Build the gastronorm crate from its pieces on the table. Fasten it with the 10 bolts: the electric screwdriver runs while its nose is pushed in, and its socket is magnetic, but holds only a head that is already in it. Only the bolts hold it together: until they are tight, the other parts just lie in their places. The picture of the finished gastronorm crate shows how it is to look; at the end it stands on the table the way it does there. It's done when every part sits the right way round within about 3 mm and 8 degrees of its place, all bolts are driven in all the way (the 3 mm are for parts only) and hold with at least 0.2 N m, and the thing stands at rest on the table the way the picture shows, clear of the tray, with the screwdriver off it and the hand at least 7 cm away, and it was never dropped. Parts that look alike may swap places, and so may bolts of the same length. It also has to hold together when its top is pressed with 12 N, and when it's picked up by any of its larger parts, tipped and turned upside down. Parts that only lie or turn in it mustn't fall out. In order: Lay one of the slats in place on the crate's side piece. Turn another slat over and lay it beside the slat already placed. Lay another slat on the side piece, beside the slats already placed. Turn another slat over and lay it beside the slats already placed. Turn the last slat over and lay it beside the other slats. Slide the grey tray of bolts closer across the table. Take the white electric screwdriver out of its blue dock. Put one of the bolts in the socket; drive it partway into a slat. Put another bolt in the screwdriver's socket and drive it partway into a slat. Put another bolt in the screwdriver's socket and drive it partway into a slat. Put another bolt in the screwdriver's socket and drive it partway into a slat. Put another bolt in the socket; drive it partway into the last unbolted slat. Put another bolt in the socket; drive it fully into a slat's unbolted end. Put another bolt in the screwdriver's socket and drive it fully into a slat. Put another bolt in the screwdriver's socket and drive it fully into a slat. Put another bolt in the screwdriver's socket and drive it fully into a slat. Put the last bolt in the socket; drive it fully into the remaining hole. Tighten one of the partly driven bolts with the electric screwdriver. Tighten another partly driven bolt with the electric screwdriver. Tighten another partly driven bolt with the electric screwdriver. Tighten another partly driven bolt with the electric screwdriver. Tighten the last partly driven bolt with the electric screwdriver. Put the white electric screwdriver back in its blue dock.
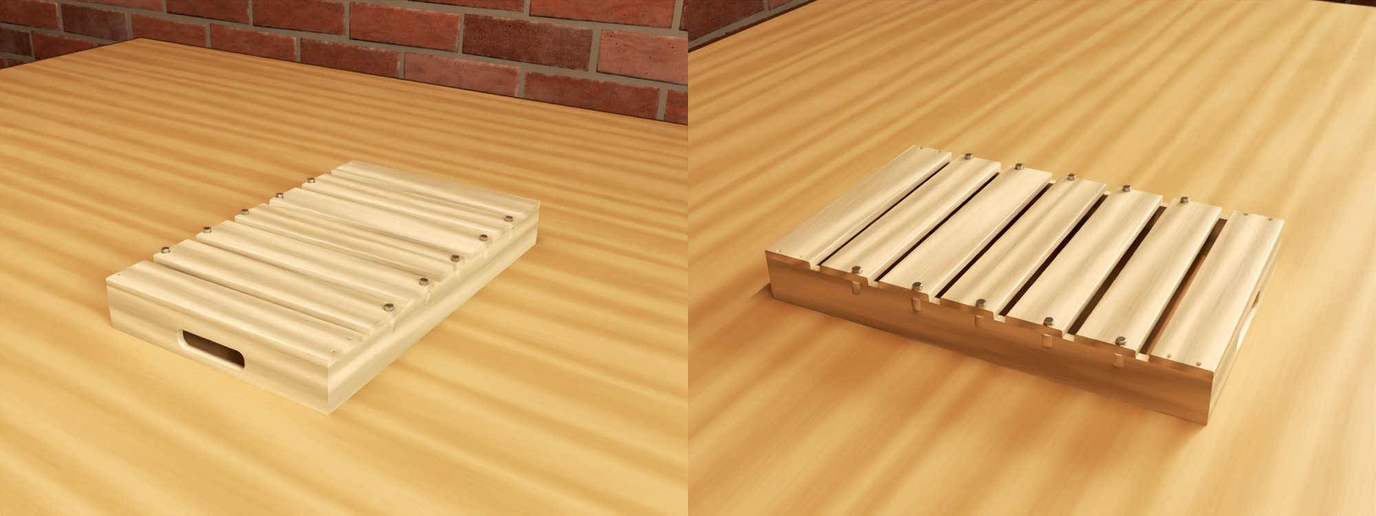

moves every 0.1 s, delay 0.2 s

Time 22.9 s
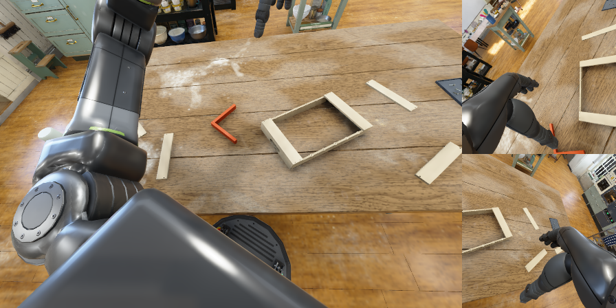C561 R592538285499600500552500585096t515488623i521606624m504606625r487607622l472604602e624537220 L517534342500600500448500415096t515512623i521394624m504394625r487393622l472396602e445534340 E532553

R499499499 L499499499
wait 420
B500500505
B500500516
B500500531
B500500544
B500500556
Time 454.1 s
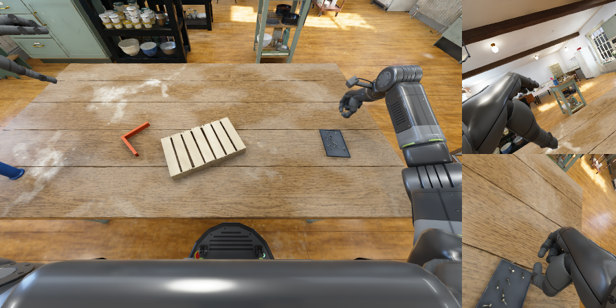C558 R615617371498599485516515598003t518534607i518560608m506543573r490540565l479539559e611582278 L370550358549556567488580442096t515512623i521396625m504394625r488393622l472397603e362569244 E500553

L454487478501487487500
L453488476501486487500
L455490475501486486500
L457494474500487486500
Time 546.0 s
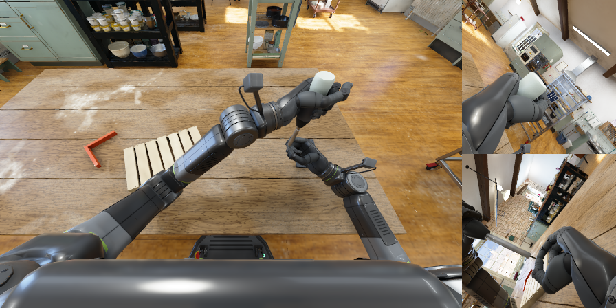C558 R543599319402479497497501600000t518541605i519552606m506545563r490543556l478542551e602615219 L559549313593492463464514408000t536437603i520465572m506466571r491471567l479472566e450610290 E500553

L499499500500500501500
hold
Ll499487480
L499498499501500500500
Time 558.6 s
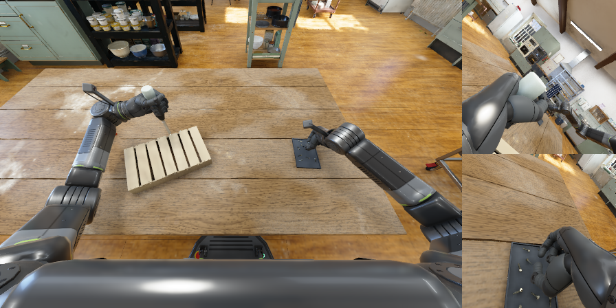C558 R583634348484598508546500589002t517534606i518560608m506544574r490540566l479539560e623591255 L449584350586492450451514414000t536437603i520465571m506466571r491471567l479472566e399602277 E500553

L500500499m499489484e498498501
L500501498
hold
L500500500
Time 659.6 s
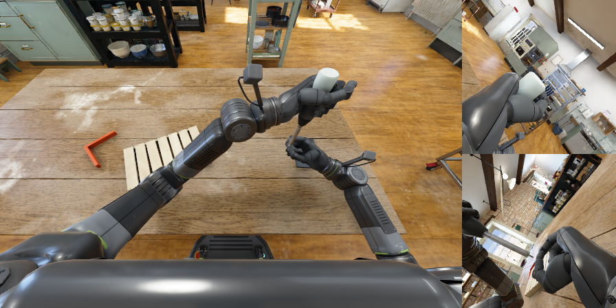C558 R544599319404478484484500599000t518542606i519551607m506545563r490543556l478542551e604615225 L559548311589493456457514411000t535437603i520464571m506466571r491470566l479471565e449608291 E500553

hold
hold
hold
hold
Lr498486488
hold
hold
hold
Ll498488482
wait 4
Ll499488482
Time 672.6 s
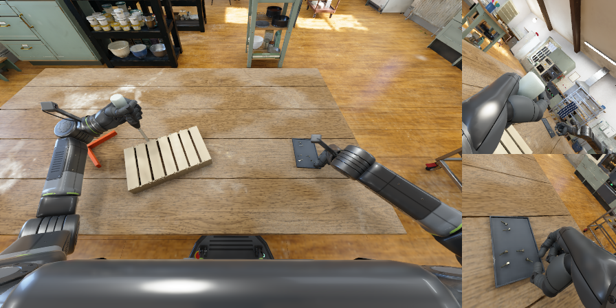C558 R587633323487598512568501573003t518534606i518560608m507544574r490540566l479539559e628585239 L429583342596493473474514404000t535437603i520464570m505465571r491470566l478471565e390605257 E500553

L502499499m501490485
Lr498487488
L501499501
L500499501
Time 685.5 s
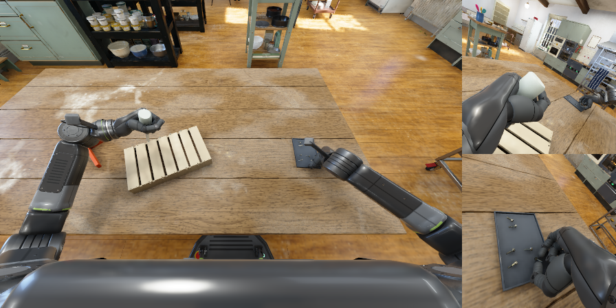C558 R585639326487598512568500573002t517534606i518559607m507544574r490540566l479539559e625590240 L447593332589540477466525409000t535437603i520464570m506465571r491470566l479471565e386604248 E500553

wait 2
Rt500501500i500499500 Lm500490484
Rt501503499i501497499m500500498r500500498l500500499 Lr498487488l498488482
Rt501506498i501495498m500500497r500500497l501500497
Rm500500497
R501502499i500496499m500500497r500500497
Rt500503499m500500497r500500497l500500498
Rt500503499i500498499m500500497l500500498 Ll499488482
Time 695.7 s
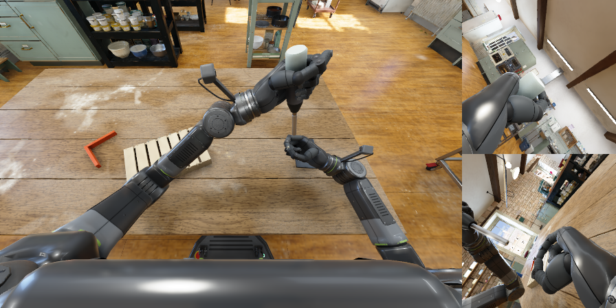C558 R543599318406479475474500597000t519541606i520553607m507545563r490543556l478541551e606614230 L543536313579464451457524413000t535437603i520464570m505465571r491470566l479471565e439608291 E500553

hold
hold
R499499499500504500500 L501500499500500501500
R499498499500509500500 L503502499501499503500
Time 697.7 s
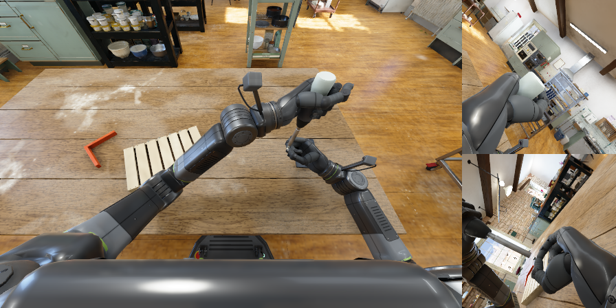C558 R543599319403479492492500600000t519541606i519553607m507545563r490543556l478541551e604614221 L559550312591492460461515409000t535437603i520464570m506466570r491470566l479471565e449610289 E500553

hold
Lm500489488
hold
hold
hold
Lm499489488
hold
Lr498487487
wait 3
Ll498489483
hold
Lm500490486
hold
hold
Lr498487488
Ll500488482
hold
hold
L498500500m500490486
L498501499
L499503499
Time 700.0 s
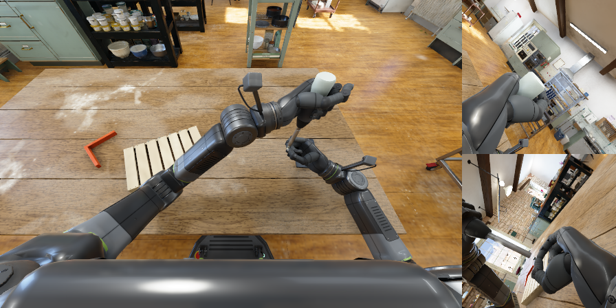C558 R543599319403479492492500600000t519541606i519553607m507545563r490543556l478541551e604614221 L559550312591492460461515409000t535437603i520464570m505465570r491470566l479471565e449610289 E500553

L499503499
L499504500r499487487
hold
L499501500i502491485
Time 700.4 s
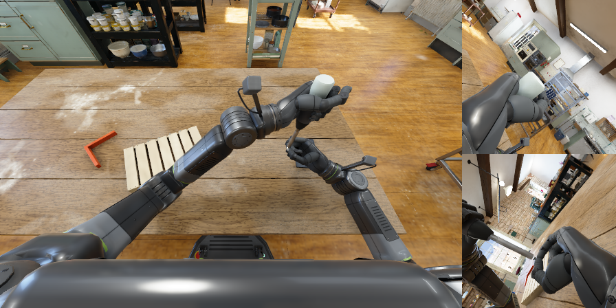C558 R543599319403479492492500600000t519541606i519553607m507545563r490543556l478541551e604614221 L559552311591492460461515409000t535437603i520464570m505466570r491470566l479471565e448611289 E500553

L499500500
L499500500
hold
R498498500
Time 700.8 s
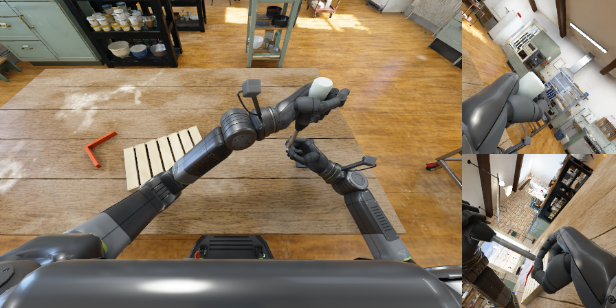C558 R543599319403479492492500600000t519541606i519553608m507545563r490543556l478541551e604614221 L559553312591492460461515409000t535437603i520464570m506466570r491470566l479471565e448611288 E500553

L498497499
L498495499m500489487
L499492499
L499489500
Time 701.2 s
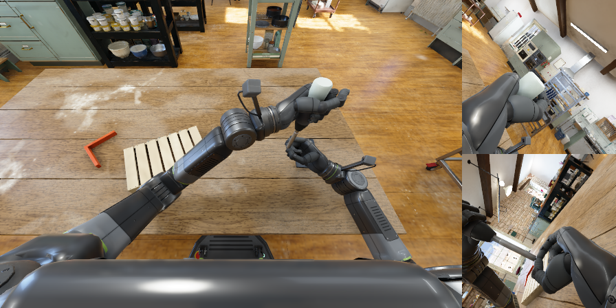C558 R543599319403479492492500600000t519541606i519553608m507545563r490543556l478541551e604614221 L558552311591492460461515409000t535437603i520464570m506466570r491470566l479471565e448611288 E500553

Rt500506496 L499488500i501490486
L499489500
Rt499505497i501495498 L499493500
L499495500
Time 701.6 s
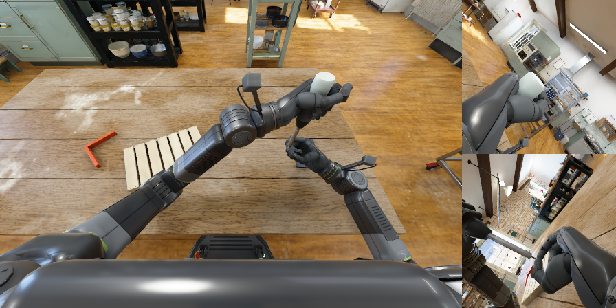C558 R543599319403479492492500600000t519542606i519552607m507545563r490543556l478541551e604614221 L558549312591492460461515409000t535437603i520464570m506466570r491470566l479471565e450609290 E500553

L499499500
hold
Rt500506497
Lm499489488
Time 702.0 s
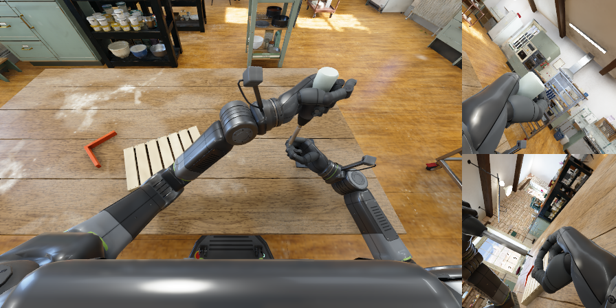C558 R543599319403479492492500600000t519542606i519551607m507545563r490543556l478541551e604614221 L559548312591492460461515409000t535437603i520464570m506466570r491470566l479471565e450609290 E500553

hold
Ri501495497
hold
hold
hold
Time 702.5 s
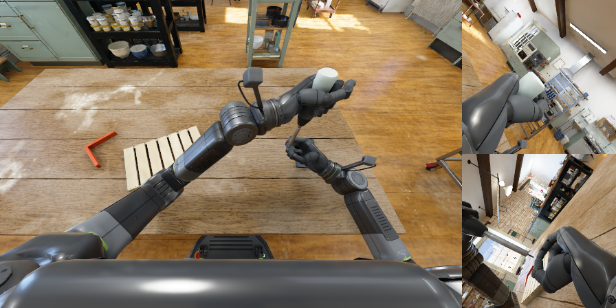C558 R543599319403479492492500600000t519542606i520552607m507545563r490543556l478541551e604614221 L559548312591492460461515409000t535437603i520464570m505466570r491470566l479471565e450609290 E500553

hold
Lm500489488
hold
Lr498487487l499489482
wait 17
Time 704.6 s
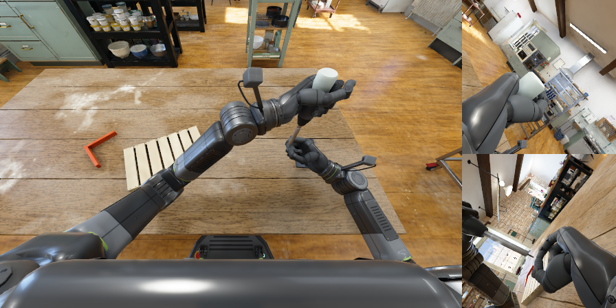C558 R543599319403479492492500600000t519542606i520552607m507545563r490543556l478541551e604614221 L559548312591492460461515409000t535437603i520464570m505466570r491470566l478471565e450609290 E500553

hold
hold
Ll499489481
hold
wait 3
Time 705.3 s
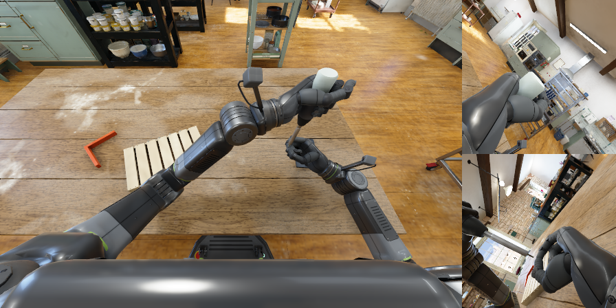C558 R543599319403479492492500600000t519542606i520552607m507545563r490543556l478541551e604614221 L559548312591492460461515409000t535437603i520464570m505466570r491470566l478471564e450609290 E500553

Ll500488482
Lr499487488
hold
hold
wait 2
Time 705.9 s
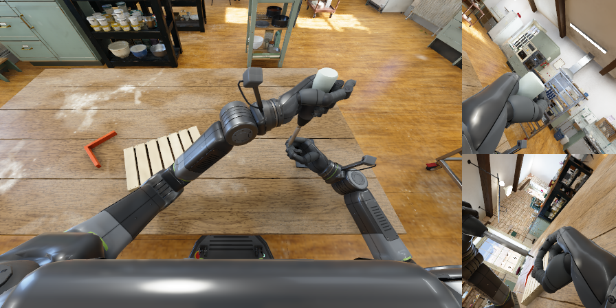C558 R543599319403479492492500600000t519542606i520552607m507545563r490543556l478541551e604614221 L559548312591492460461515409000t535437603i520464570m505465571r491470566l479471564e450609290 E500553

hold
Lr498487488
Lm500490486
hold
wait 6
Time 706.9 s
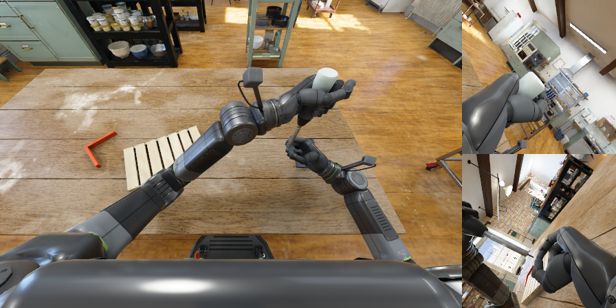C558 R543599319403479492492500600000t519542606i520552607m507545563r490543556l478541551e604614221 L559548312591492460461515409000t535437603i520464570m506466570r491470566l479471564e450609290 E500553

Ll499489482
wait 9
R500499500500500499500 L496498500m499489488
R501500500500500497500 L491499501499500502500
R504501501500500494500 L482500503498499504500e483497504
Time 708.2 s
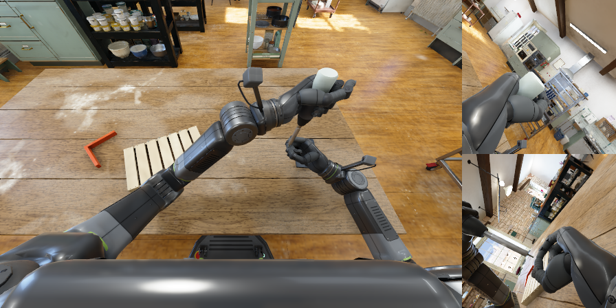C558 R543599319403479492492500600000t519542606i520552607m507545563r490543556l478541551e604614221 L558548312591492460461515409000t535437603i520464570m506466570r491470566l479471564e450609290 E500553

R508502503501500490500 L470501506497498506500e467491510
R511502504501501486500 L460502508496498508500l499488482
R514504504501501483500 L451503510495498508500
R515504504501501482500 L447503511494497508500r499487487
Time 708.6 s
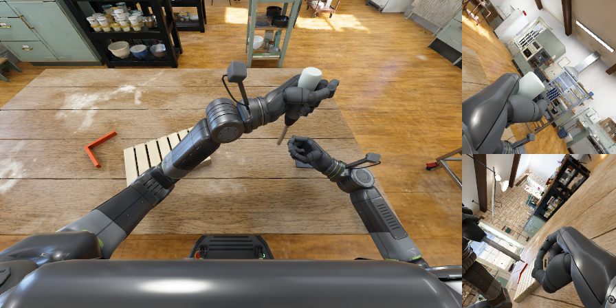C558 R546601320401492493492501600000t519542606i520552607m507545563r490543556l478541551e610610223 L547549314592496462463508408000t535437603i520464570m505466570r491470566l479471564e438607293 E500553

R516505504501500481500 L445504511495497508500
R514505503501500481500 L446504510495498507500
R515505503501501481500 L446505510496498505500m500489488
R515505504501501481500 L446506510497498503500
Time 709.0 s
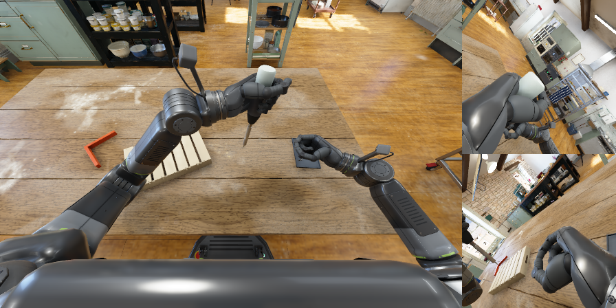C558 R553604321402518493493501600000t519542606i520552607m507545563r490543556l478541551e621599225 L526552319594503466466497406000t535437603i520464570m505466570r491470566l479471564e418603290 E500553

R515505504502501481500e522466507 L447507509498498502500
R515506504502501480500 L447507509498498501500
R515506504501500481500 L447508508499498500500
R515506504501500481500 L447508508500498498500e468497462
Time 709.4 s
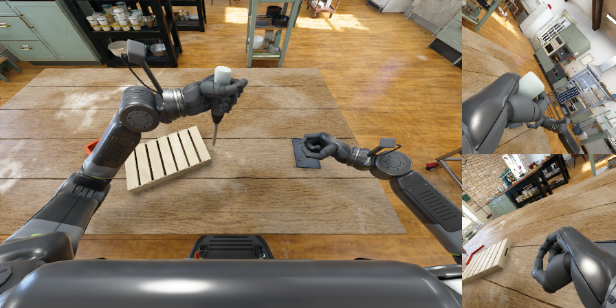C558 R560608323410544495495501600000t519542606i520552607m507545563r490543556l478541551e630585227 L505555323595504470470491405000t535437603i520464570m505466570r491470566l479471564e399599281 E500553

R514506504501501481500 L447509508r498487487
R513506503501501480500 L447509508501499497500
R513507504501501481500 L447509509502499497500
R513507504501501481500 L446511511503499497500
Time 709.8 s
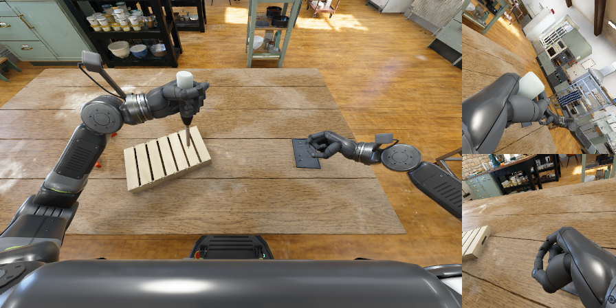C558 R567612325425567497496501600000t519542606i520552607m507545563r490543556l478541551e635570231 L484558326596501472472492404000t535437603i520464570m505466570r491470565l479471564e387599266 E500553

R512507504501501481500 L446511511504499497500r498487488
R512507504501501481500 L446512511504500496500
R512507505501501481500 L446512511504500496500
R511507506501501481500 L447511511505500496500
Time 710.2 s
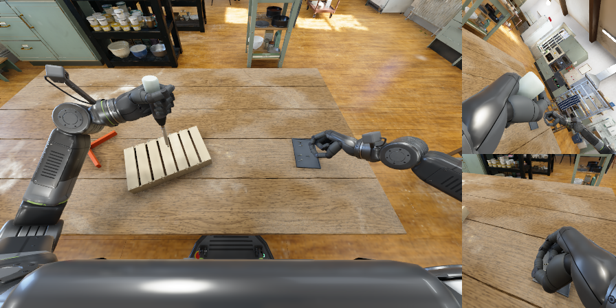C558 R573616327446584498498501600000t519542606i520552607m507545563r490543556l478541551e638559236 L462563331596498474474498404000t535437603i520464570m505466570r491470565l479471564e385602255 E500553

R511507508501501480500 L447511510505500497500
R510506508500501480500 L446511510506500497500
R508505508500501481500 L447512510506500497500
R507504508500501482500 L449513509506500497500
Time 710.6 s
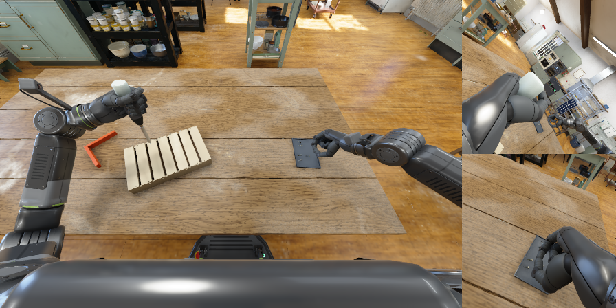C558 R579619330471596499499500600000t519542606i520552607m507545563r490543556l478541551e636569239 L441568335596494474474506404000t535437603i520464570m505466570r491469565l479471564e387604253 E500553

R506504508500501483500 L455514509505500498500
R505503507500501485500 L464515507504500498500
R504502504500501490500 L476516505503500499500
R503500502501501494500 L487515503m500488489
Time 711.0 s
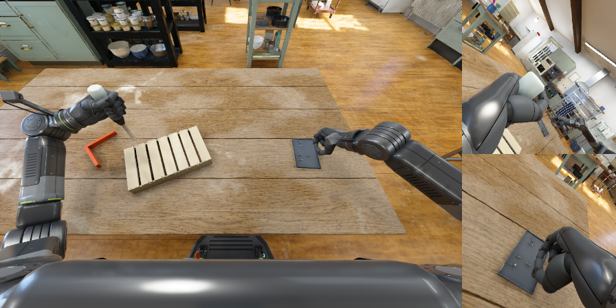C558 R582621333494600499501501600000t519542606i520552607m507545563r490543556l478541551e632579245 L422574338596492474475513404000t535437603i520464570m505466570r491469565l479471564e388604256 E500553

L495511502502500500500
R501499500500500499500 L500507500
L501504499l500488483
L500502499
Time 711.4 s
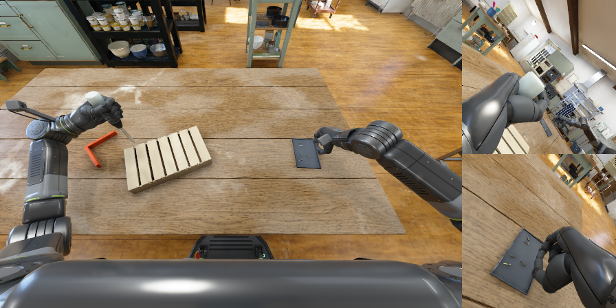C558 R583620330500600500502500600000t519542606i520552607m507545563r490543556l478541551e630579243 L418578337596492473475516404000t535437603i520464570m506465570r491469565l479471564e389604255 E500553

R500500499 L500501500
Lr499487488l499488483
hold
R500499499 L500498500500500501500
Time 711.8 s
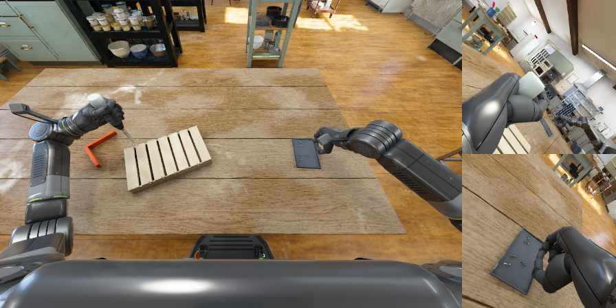C558 R583622334500600500502500600000t519542606i520552607m507545563r490543556l478541551e631580247 L419580339596492474475515404000t535437603i520464570m506465570r491469565l479471564e390606257 E500553

hold
hold
hold
hold
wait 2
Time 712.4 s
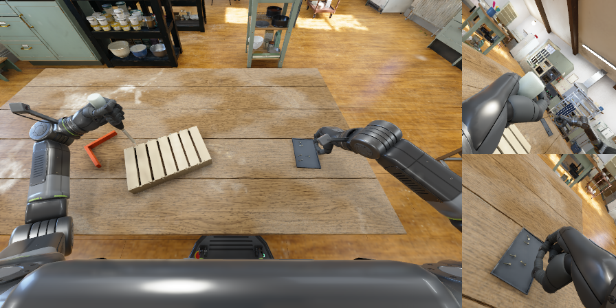C558 R583622333500600500502500600000t519542606i520552607m507545563r490543556l478541551e631580246 L419580340596492474475515404000t535437603i520464570m506465570r491469565l479471564e390605257 E500553

hold
L501499499
L501500499
L501500500
L501502500
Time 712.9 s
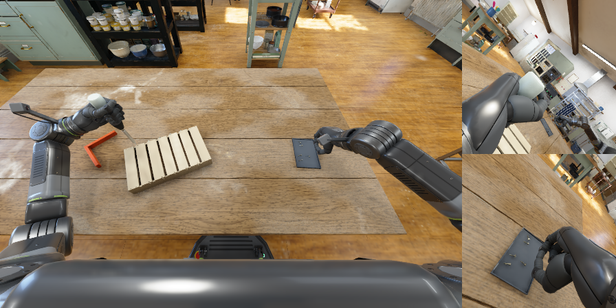C558 R583622333500600500502500600000t519542606i520552607m507545563r490543556l478541551e631580246 L419580339596492474475515404000t535437603i520464570m506465570r491469565l479471564e390605257 E500553

L502503500
L502504499
L501503499m499489488
Lr498488488l498489484
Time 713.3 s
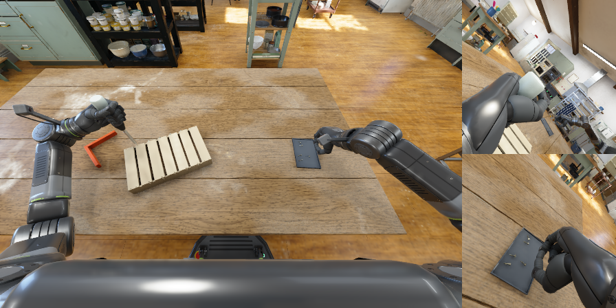C558 R583622333500600500502500600000t519542606i520552607m507545563r490543556l478541551e631580246 L419582340596492474475515404000t535437603i520464570m506465570r491469565l479471564e390606257 E500553

L500500499
L500500499
hold
L500499500
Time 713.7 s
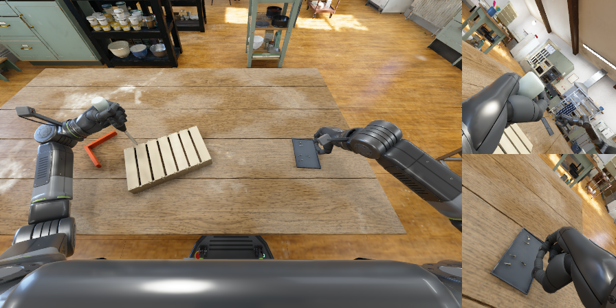C558 R583622333500600500502500600000t519542606i520552607m507545563r490543556l478541551e631580246 L419583339596492474475515404000t535437603i520464570m505465570r491469565l478471564e391606257 E500553

hold
Ll500488483
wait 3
L501499499m500489489
L501500499
L501501499
L501501499
L501501499
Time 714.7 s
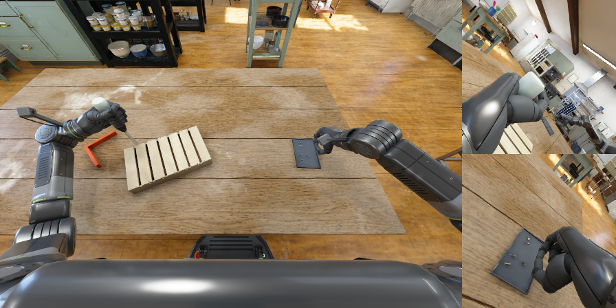C558 R583622333500600500502500600000t519542606i520552607m507545563r490543556l478541551e631580246 L419583339596492474475515404000t535437603i520464570m505465570r491469565l479471564e391607257 E500553

hold
L501500501
hold
L499499501
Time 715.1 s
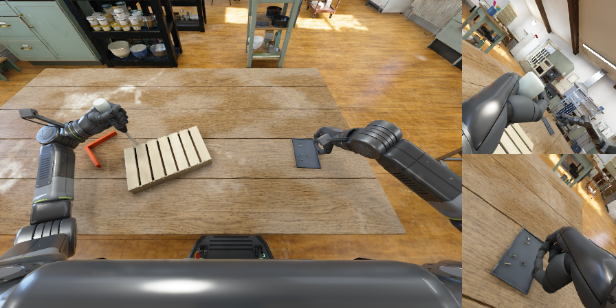C558 R583622333500600500502500600000t519542606i520552607m507545563r490543556l478541551e631580246 L419584339596492474475515404000t535437603i520464570m505465570r491469565l479471564e391607257 E500553

L498499499
L499499498
hold
L502499499
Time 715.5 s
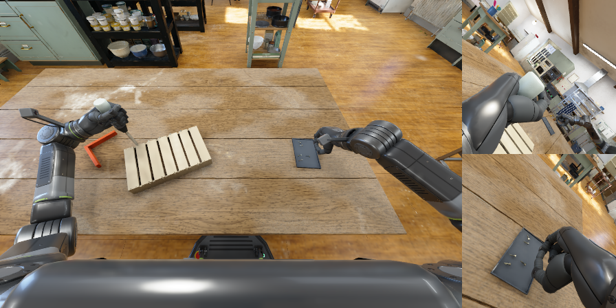C558 R583622333500600500502500600000t519542606i520552607m507545563r490543556l478541551e631580246 L419584340596492474475515404000t535437603i520464570m505465570r491469565l479471564e391607257 E500553

L502499500
L501499501
L500499501i501491486
L499499500r499488488l499489483
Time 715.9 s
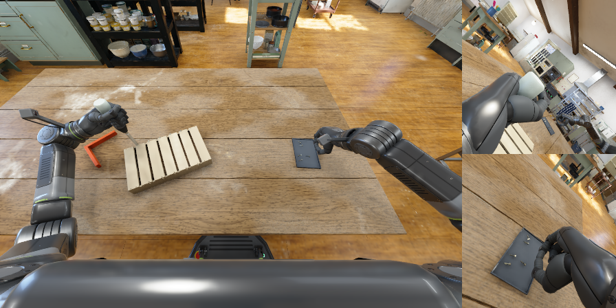C558 R583622333500600500502500600000t519542606i520552607m507545563r490543556l478541551e631580246 L419585340596492474475515404000t535437603i520464570m505465570r491469565l479471564e391607257 E500553

hold
hold
L500499499
hold
hold
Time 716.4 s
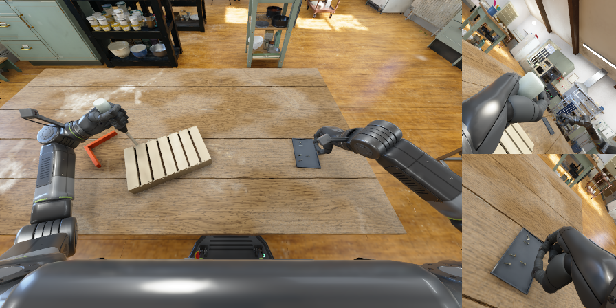C558 R583622333500600500502500600000t519542606i520552607m507545563r490543556l478541551e631580247 L419585340596492474475515404000t535437603i520464570m505465570r491469565l478471564e391607257 E500553

hold
Lm500489488
hold
L500499500
hold
L500498500
hold
L500497500
L500496499
L501497500
L501499500
hold
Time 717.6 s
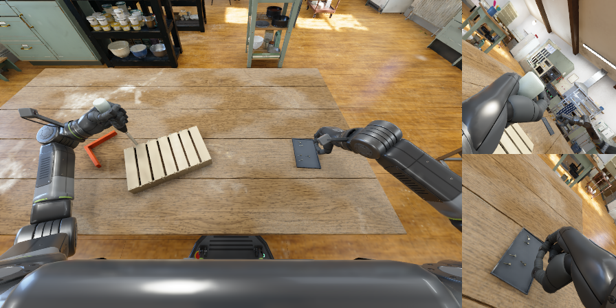C558 R583621333500600500502500600000t519542606i520552607m507545563r490543556l478541551e631580246 L419584340596492474475515404000t535437603i520464570m506465570r491469565l478471564e391607257 E500553

L499499499
L499499498
L500499497m500489489l500489482
L502499498
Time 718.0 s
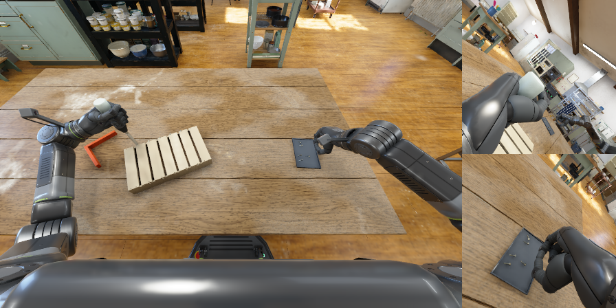C558 R583622333500600500502500600000t519542606i520552607m507545563r490543556l478541551e631580246 L419584340596492474475515404000t535437603i520464570m506465570r491469565l478471564e391607257 E500553

L502499500
L501499502
L499499501
hold
